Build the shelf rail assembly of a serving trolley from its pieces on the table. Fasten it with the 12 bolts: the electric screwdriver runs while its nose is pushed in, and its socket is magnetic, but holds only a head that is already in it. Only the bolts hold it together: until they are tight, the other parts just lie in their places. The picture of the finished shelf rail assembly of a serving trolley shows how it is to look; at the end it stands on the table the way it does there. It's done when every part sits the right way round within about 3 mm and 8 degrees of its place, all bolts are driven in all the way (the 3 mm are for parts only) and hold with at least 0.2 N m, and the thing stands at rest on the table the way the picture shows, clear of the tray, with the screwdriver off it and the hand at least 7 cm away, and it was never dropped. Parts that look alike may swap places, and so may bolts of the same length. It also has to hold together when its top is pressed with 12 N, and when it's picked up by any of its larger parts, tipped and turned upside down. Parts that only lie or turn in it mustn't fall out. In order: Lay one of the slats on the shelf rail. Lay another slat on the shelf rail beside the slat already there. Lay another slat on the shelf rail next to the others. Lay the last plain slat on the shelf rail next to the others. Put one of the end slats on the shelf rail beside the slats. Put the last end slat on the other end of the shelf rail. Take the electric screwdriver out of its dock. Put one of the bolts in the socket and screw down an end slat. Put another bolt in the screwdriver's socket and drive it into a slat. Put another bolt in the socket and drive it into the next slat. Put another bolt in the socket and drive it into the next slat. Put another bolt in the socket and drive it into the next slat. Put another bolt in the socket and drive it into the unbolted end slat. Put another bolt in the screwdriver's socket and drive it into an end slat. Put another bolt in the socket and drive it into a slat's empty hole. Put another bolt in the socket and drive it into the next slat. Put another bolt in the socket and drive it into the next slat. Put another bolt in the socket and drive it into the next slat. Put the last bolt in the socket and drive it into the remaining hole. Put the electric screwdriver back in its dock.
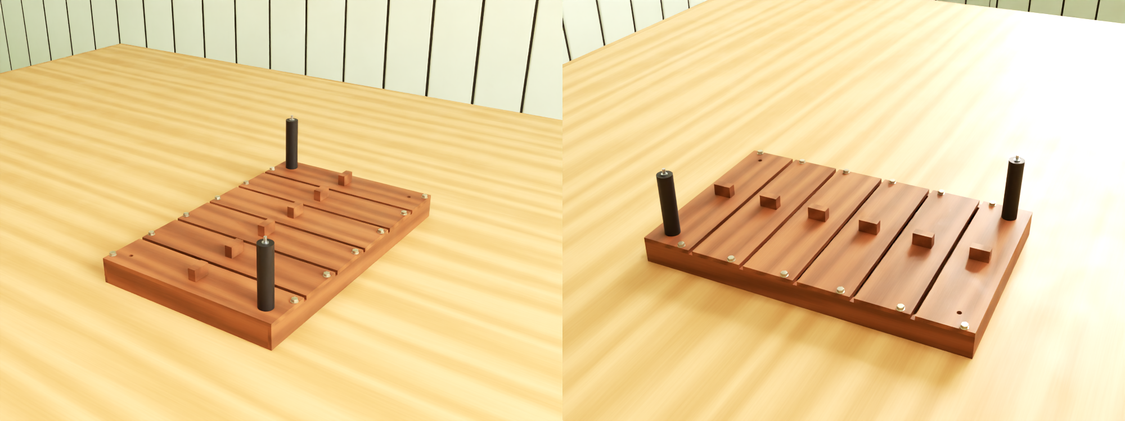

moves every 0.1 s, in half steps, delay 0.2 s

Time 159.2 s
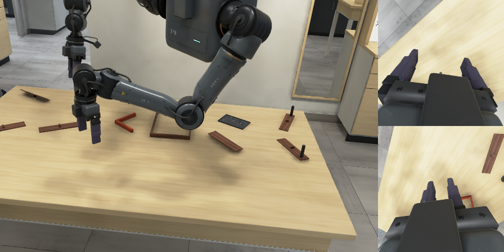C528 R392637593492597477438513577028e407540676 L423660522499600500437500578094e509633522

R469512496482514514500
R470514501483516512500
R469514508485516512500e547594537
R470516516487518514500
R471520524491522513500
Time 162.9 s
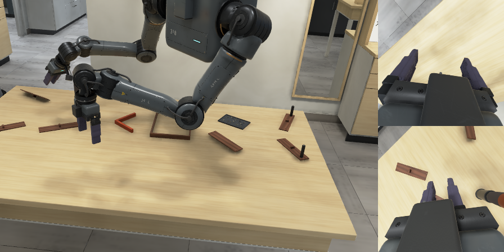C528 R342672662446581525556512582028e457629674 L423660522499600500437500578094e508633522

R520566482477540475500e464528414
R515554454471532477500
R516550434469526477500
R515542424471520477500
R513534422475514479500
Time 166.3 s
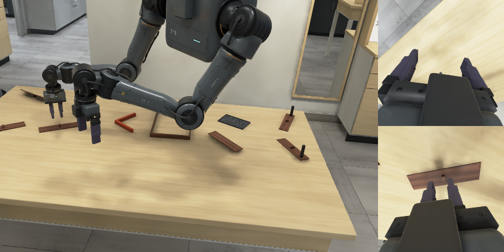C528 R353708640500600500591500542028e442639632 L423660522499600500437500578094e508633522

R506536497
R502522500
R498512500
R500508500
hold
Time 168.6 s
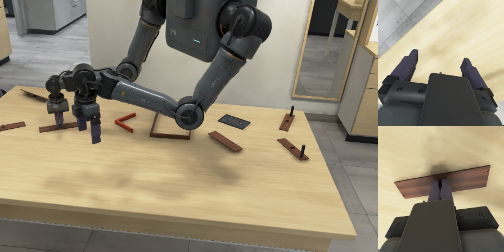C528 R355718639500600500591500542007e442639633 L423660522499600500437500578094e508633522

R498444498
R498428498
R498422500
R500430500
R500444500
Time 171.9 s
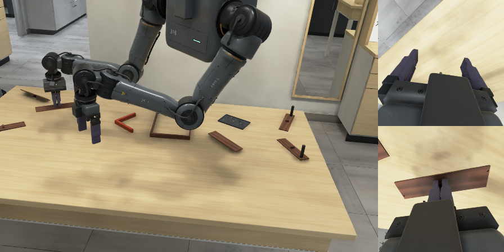C528 R355691639500600500591501541007e445640629 L423660522499600500437500578094e509633523

R504502500 B471523488
B465527485
B460531483
B456535481
B453538480
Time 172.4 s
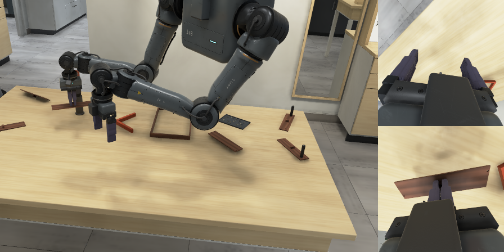C528 R375691646500600500593500538007e464640632 L438660526499600500440500580094e524633523

B450540479
B448542478
B447542477
B447542477
B449541478
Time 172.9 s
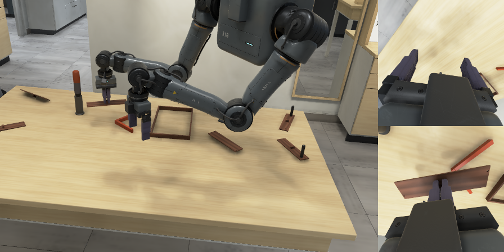C528 R415691657500600500595500530007e503640636 L469660532499600500447500585094e553633523

B451539479
B454537480
B457534482
B461530484
B467526486
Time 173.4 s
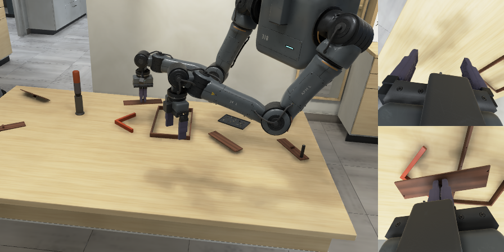C528 R458691666500600500598500522007e543640637 L501660537499600500454500589094e584633520

B473521488
B480516491
B486511494
B493505497
hold
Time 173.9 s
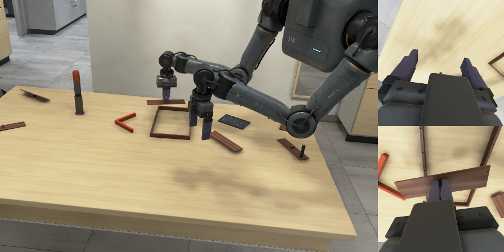C528 R484692669500600500599500517007e568640636 L520660538499600500459500591094e602633517

hold
hold
hold
hold
hold
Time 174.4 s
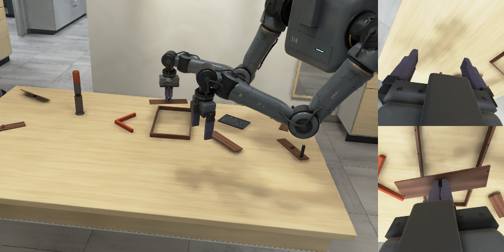C528 R486691669500600500599500517007e570640636 L521660538499600500459500591094e604633517

hold
hold
hold
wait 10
R505500489500504500500
R512500479500510500500
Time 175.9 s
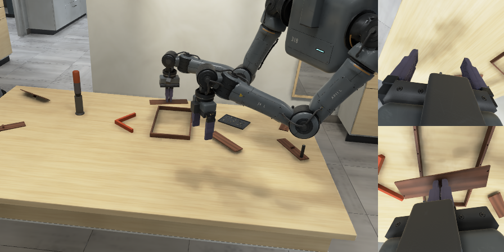C528 R486691669500600500599500517007e570640636 L522660538499600500459500591094e604633517

R522504461500516500500
R528506448500522500500
R528520446500524500500
R523536455500520500500
R515548474500512500500
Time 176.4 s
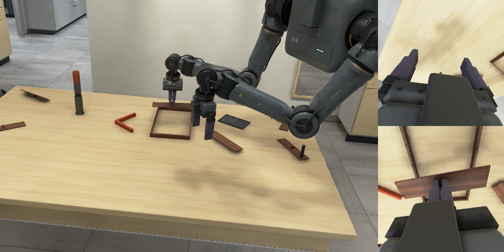C528 R491692660499600500600501502007e576643632 L522660538499600500459500591094e604633517

R507550493
R500540500
R498526500500500500500
R498512500
R500504500
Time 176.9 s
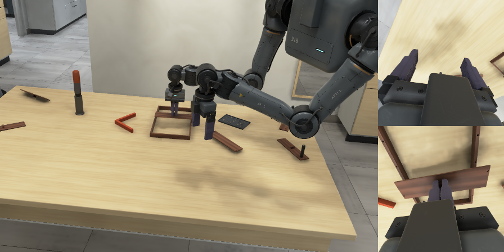C528 R494704655500600500600500494007e581644631 L522660538499600500459500591094e604633517

hold
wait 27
R499500494
R497500488
R495502478
R492504469
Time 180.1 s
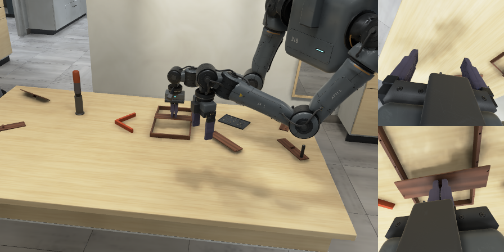C528 R494705654500600500600500494007e581644631 L522660538499600500459500591094e604633517

R492508463
R492510463
R495514472
R496520482
R499520490
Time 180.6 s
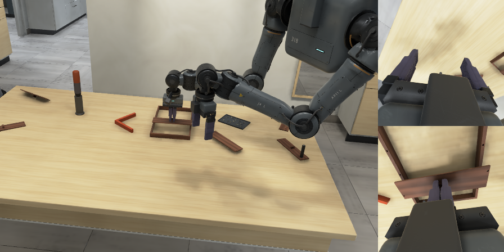C528 R492707646500600500600500494007e581644630 L522660538499600500459500591094e604633517

R500518496
R500516498
R500512500
R500506500
R500502502
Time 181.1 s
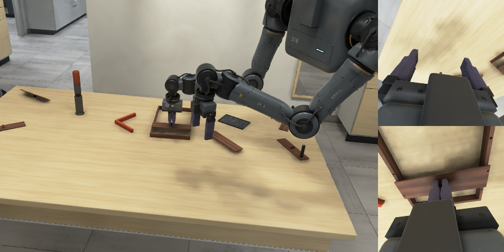C528 R491712643500600500600500494007e580644629 L522660538499600500459500591094e604633517

R500502502
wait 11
R500500500500500500514
hold
hold
hold
hold
hold
hold
hold
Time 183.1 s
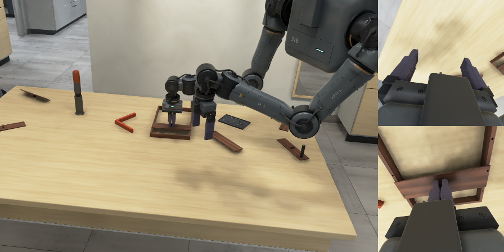C528 R491713644500600500600500494007e580644629 L522660538499600500459500591094e604633517

hold
R500496500
R500490500500500500505
R500476500
R500462498
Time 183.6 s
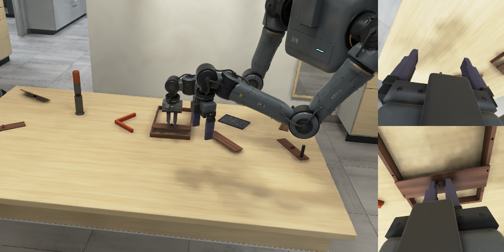C528 R491713644500600500600500494021e580644629 L522660538499600500459500591094e604633517

R500446500
R498436500
R498438500
R500446500
R502460500
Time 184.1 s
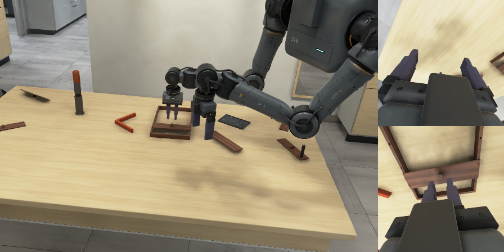C528 R491701644499600500600501494026e581644629 L522660538499600500459500591094e604633517

R500476500
R500490500
hold
hold
R500500500
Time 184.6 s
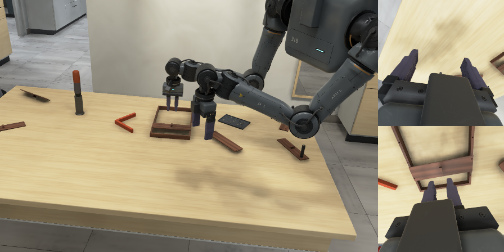C528 R491691644500600500600500494026e581644629 L522660538499600500459500591094e604633517

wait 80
B502497502
B506491506
R496498500 B511485510
B516479514
B520473518
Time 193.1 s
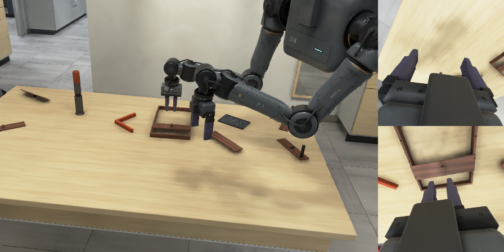C528 R488692643500600500600500496026e579644630 L520660538499600500458500591094e603633517

B523468521
B527463525
B531459528
B534456530
B536452532
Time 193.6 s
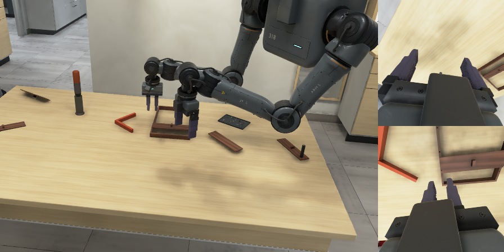C528 R464691642500600500600500504026e557644635 L504660540499600500451500587094e590633525

B538449535
B540447536
B542446537
B542445538
B542445538
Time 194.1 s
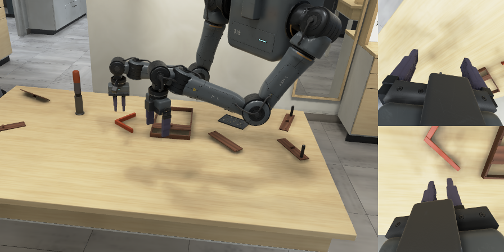C528 R425691635500600500599500517026e520644641 L478660539499600500440500580094e566633535

B542445537
B541446536
B540448535
B538451534
B535454532
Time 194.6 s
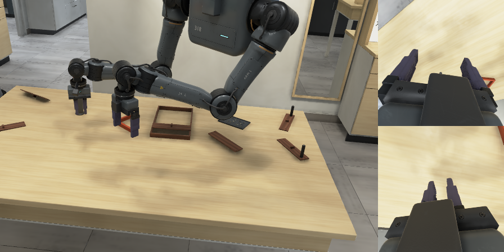C528 R384691621500600500595500531026e477644641 L450660534499600500429500571094e538633543

B532457530
B529461527
B526465523
B522470520
B518476516
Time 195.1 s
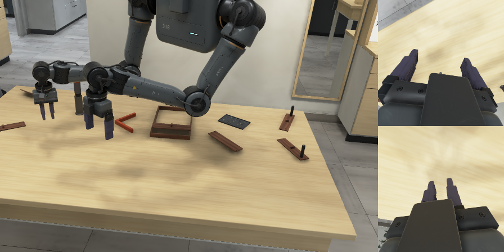C528 R353691606500600500591500542026e441644636 L429660527499600500421500562094e514633547

B514481512
B509487509
B504494505
hold
hold
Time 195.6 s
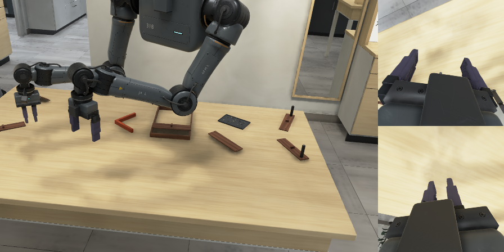C528 R339691598500600500589500546026e424644632 L420660523499600500418500558094e502633547

hold
hold
hold
hold
hold
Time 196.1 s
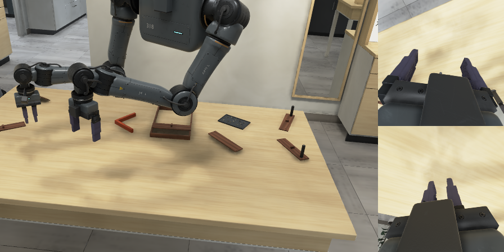C528 R340691598500600500589500546026e424644632 L420660523499600500418500558094e502633547

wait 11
R498500500
R493500505
R483500510500500500505
R466498520500498500500
R451494530
R438490539500498500500
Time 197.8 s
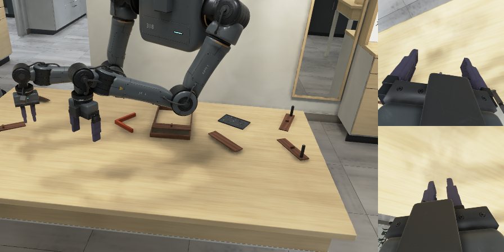C528 R337691600500600500589500547026e423643632 L420660523499600500418500558094e502633547

R429486547500496500505
R423480549500496500497
R423474549
R425470549500498502500
R425466549500496502500
